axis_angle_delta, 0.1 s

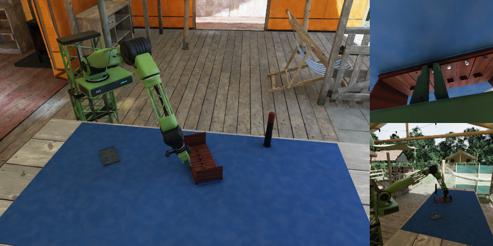R 1019 10 15, 16 30 -94, -87 49 0, 11. Base. Camera 1900 -779 1097, -63 54 -56, 67 74 -3

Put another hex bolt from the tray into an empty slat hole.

position: -0.2 -0.2 0.7; rotation: -0.99 0.16 0.00 1.1
base: 0.0 0.0 0.0
